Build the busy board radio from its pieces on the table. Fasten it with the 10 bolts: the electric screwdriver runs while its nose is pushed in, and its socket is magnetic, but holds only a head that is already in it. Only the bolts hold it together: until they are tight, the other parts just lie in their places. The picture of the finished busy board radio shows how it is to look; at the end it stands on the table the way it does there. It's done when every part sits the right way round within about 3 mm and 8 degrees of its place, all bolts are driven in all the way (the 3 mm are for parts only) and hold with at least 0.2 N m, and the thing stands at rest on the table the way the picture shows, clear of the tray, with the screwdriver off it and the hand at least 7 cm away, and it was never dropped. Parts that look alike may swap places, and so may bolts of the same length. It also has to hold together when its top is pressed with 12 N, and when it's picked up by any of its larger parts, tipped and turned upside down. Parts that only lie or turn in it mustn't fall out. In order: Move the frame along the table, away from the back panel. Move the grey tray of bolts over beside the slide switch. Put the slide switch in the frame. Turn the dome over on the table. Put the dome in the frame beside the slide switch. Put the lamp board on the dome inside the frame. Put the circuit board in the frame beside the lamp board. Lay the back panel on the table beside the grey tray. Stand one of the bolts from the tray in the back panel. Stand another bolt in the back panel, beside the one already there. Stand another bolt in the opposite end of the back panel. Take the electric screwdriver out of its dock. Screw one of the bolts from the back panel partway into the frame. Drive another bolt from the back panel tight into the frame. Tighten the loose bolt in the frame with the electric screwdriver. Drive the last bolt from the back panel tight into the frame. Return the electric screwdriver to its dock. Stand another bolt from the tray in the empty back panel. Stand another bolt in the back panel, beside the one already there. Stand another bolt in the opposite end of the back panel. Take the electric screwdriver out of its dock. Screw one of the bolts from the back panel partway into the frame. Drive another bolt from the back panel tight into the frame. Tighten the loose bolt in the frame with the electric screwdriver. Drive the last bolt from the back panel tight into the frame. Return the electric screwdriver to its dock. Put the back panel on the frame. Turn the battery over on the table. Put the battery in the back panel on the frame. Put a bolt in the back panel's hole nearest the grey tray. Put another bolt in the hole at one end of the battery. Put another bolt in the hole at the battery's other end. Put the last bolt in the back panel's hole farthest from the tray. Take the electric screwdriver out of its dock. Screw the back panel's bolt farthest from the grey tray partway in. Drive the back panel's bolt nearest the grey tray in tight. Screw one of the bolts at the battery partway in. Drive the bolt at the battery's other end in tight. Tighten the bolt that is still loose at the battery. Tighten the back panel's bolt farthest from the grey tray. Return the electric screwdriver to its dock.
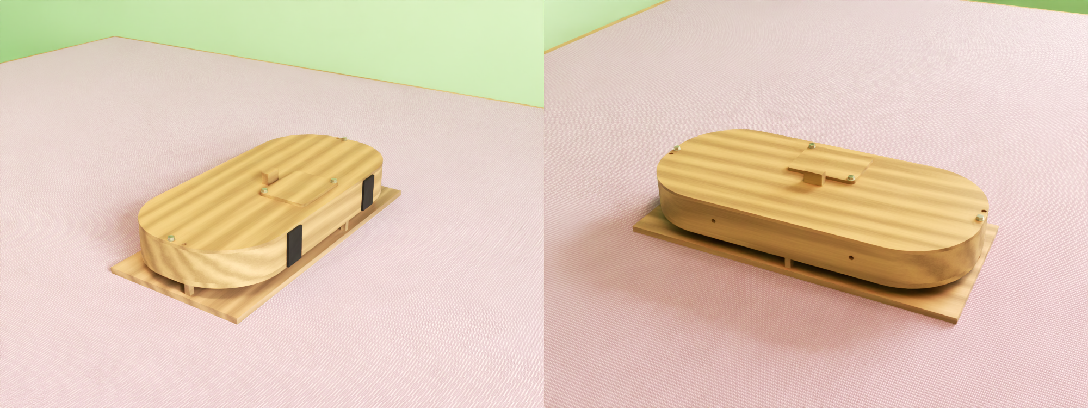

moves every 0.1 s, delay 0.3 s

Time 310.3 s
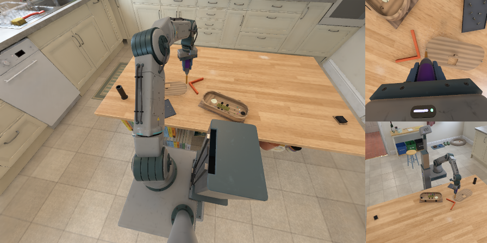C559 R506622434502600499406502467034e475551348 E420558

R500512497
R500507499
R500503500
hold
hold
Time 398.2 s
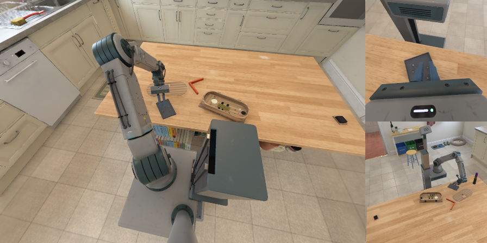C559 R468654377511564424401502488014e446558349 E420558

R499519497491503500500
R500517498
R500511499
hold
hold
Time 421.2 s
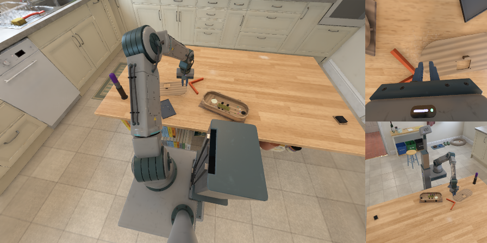C559 R503646424499600505400499509015e468549347 E420558

R476498473479526510514
R476499472480526512500
R475500473482526514486
R475500473483526516500
R476502473485526517500
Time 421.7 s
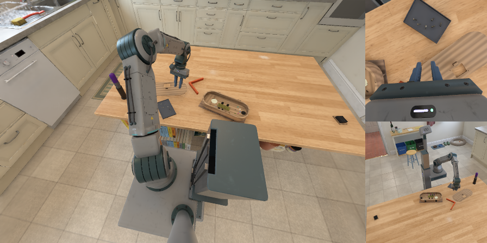C559 R494642411483595472415500553025e464553349 E420558

R477503473486526519500
R477507472488526520500
R477513472490526520500
R477517474492524520500
R479518476494522519500
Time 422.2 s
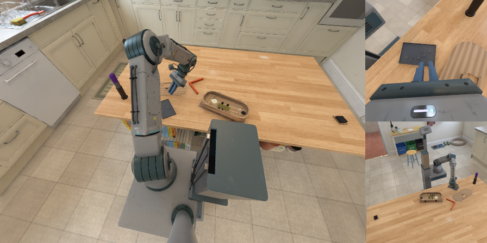C559 R482645394440572465451501587011e472552350 E420558

R484520481496518515500
R490523487498512510500
R495523493499506505500
R498518497500502502500
R499510499
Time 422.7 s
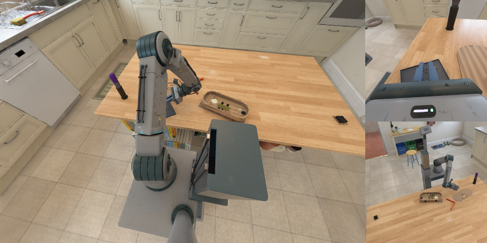C559 R472655380413547485484502599011e478554351 E420558

R500504500
hold
R500500500
hold
hold
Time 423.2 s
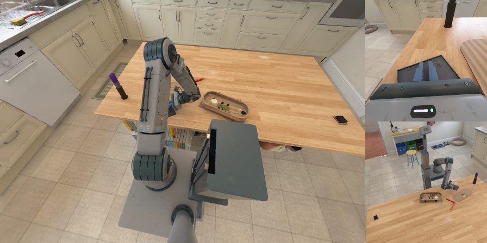C559 R471663378410543490490502599011e481560355 E420558

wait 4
R500502501500498500500
R501504503500496500500
R501506504500495501500
R501506504499495501500
hold
hold
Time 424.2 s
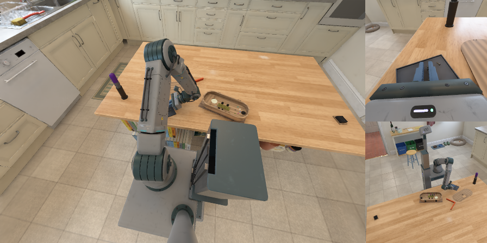C559 R471664379411542486485502599011e481562356 E420558

hold
R500501500501500499489
hold
R500501500500500500500
hold
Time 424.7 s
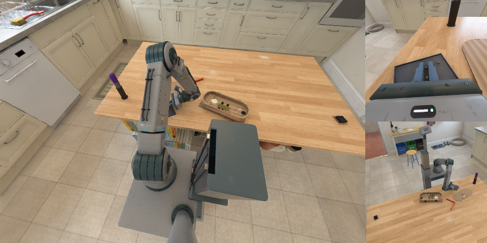C559 R471665380411542483482502598006e481564357 E420558

hold
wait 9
R500500500
R500496499
R500491500
R503480503501502497500e492483491
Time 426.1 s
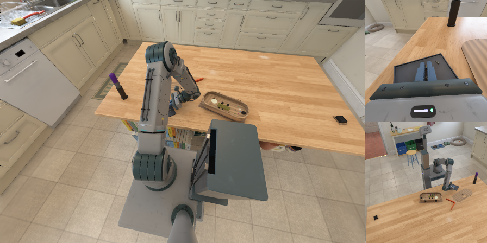C559 R471665380411542483482502598006e481564357 E420558

R507470508501505493500
R513466517501511487500
R520468526501516481500
R524473531500518477500
R525479531498519475500
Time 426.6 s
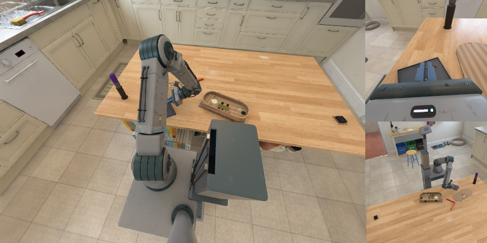C559 R473656382413548488487502599006e478557353 E420558

R525487531496519475500
R526493533495519475500
R526498534494519476500
R527500534492520476500
R527501534490520477500
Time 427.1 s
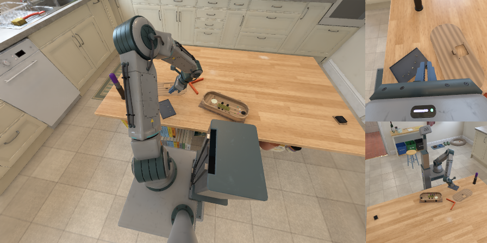C559 R486642396440579510521504598006e469542340 E420558

R526502534489519477500
R525506534487519478500
R525511533486519480500
R525517532485518482500
R524520530485518483500
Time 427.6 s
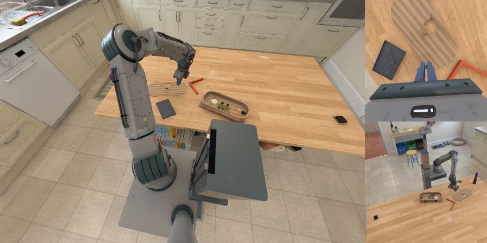C559 R499639413484598507557503582006e454552347 E420558

R520521524486515486500
R515521519489511490500
R509518511494507495500
R503515504498503498500
R500508500
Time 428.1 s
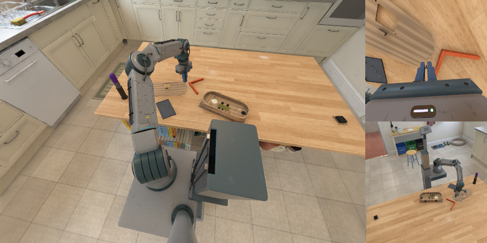C559 R508647427510598483579503562006e459581363 E420558

hold
hold
hold
hold
hold
hold
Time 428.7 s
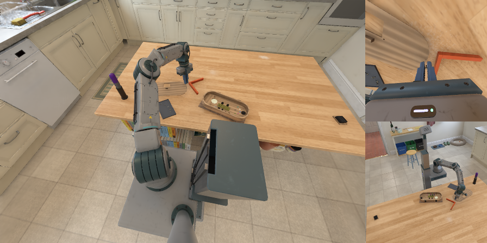C559 R509651428511598481580502560006e460585365 E420558

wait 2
R499503501
R498508502
R498512502500500499500
R499512501
R500508500
R500505500
R500503499
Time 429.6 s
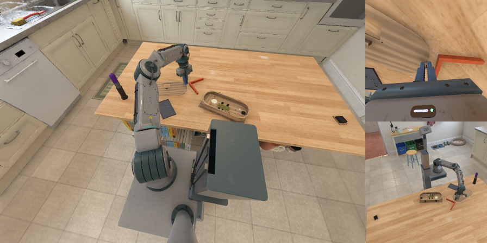C559 R508655429512597481580502560006e460587366 E420558

R500503499
R500503499
R500504500
R499505500
R499505500
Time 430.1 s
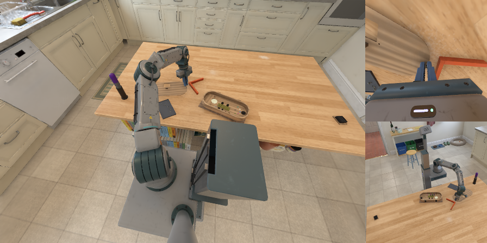C559 R508657429512598481580502560006e460588366 E420558

R500503500
hold
hold
hold
hold
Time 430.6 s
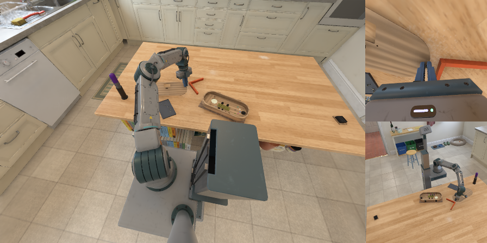C559 R508659429512597481580502560006e460589366 E420558

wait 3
R500499499
R499496499
R499495500
R499496501
R500498501
hold
R500500500
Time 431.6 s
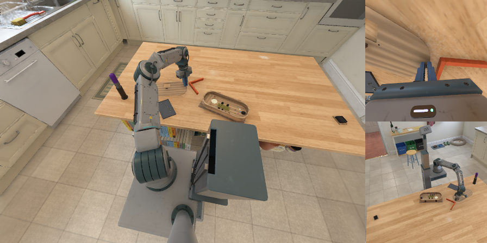C559 R508657429512598481580502560006e460588366 E420558

R500503500
R500505500e497505501
R500506500
hold
R500502499
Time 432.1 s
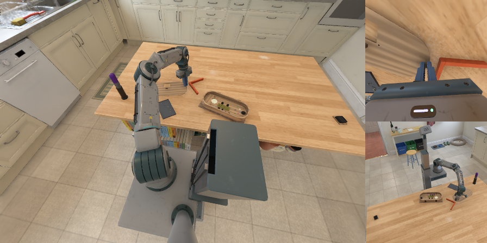C559 R508658429512598481580502560006e460588366 E420558

hold
hold
hold
hold
hold
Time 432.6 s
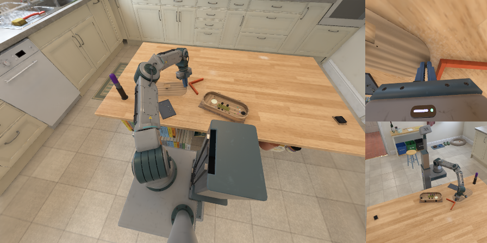C559 R508660429512598481580502560006e459590366 E420558

R500500500500500500515
R500500500500500500509
hold
hold
hold
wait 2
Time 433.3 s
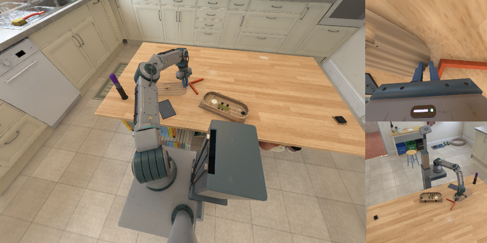C559 R508660429512598481580502560015e459590366 E420558

hold
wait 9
R500499500
R500493500
R499486499501500501500
R496475494504498503500
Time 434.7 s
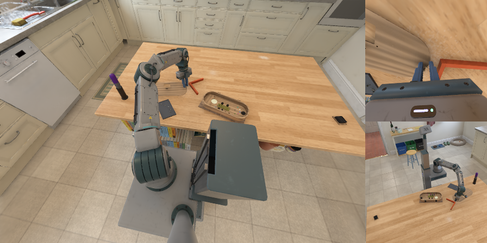C559 R508660429512598481580502560015e459590366 E420558

R491467486509495507500
R483464476514491512500
R478467468518488517503
R473476464520487520500
R471484462520486522496e510439457
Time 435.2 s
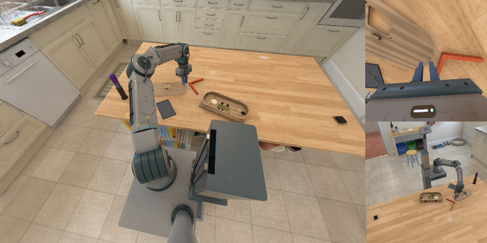C559 R506649425506599490577502564015e455580362 E420558

R469493462518486523500
R471498463517486524500
R471501464516486525500
R471504464515486526500
R471509464513486527500
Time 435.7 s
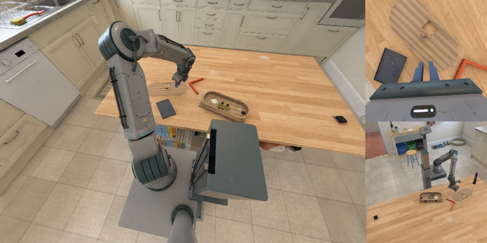C559 R493642406468592521559502581014e456546342 E420558

R473513464512486528500
R475519466510487526500
R478523471508489523500
R484526480505492517500
R491526488503495510500
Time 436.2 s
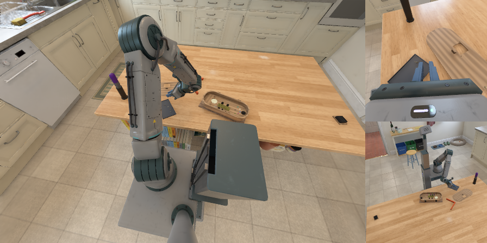C559 R478651387423558526534502594014e475543342 E420558

R496521494
R499515498500499502500
R500508500
hold
hold
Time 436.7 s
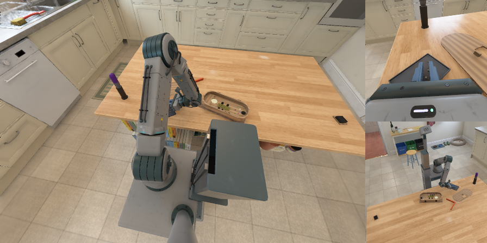C559 R473662382412543522526502597014e482555351 E420558

R501500500
hold
hold
hold
hold
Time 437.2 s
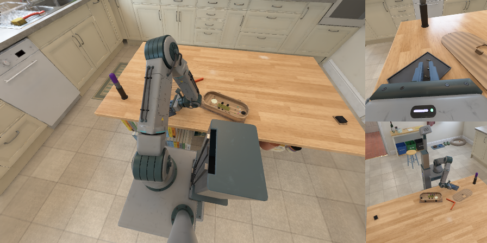C559 R473664382412542522525503597014e483557353 E420558

hold
R500501500500499499500
R501502501500497499500
R502503502500495500500
R502503502500494500500
R502503501500494500500
R501502501500494500500
R501502501
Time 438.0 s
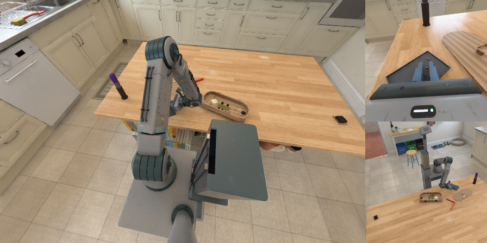C559 R474665383411543517519502598014e483559354 E420558

hold
hold
R500501500500500500486
hold
hold
hold
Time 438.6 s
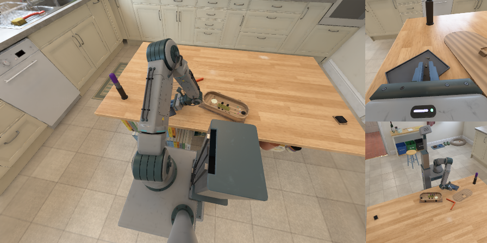C559 R474665383410543512514502599014e483561355 E420558

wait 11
R499496500
R499489500500500499500
R495477504500500495500e484478487
R490468509499500490500
R481465517497500483500
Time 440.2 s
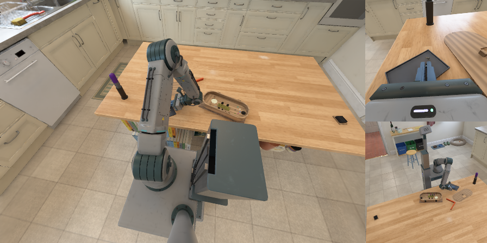C559 R474664383410543512514503599005e483559354 E420558

R476466524497500477500
R471473530496499471500
R470481532496499468500
R469490535496500467500
R469496536496501466500
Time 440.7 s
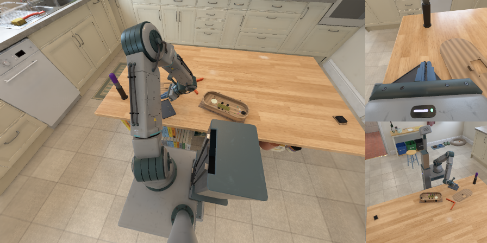C559 R468649390422562510515502599005e468544342 E420558

R467501537496500466500
R467504537496500466500
R468512534497500467500e437549509
R470521531497500468500
R474526525497499473500
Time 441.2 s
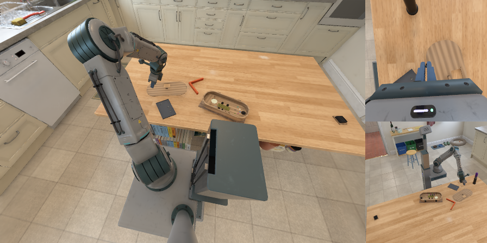C559 R450640410474597503515501599005e435546334 E420558

R481526519497499479500
R490522511499500488500
R495517505500500495500
R499510501
hold
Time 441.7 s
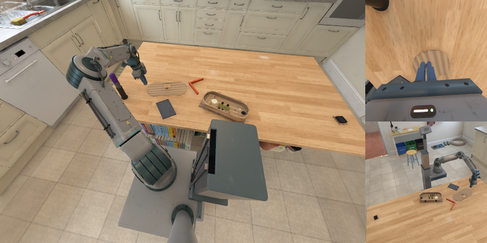C559 R437647422519598499514499599005e417569339 E420558

hold
hold
hold
hold
hold
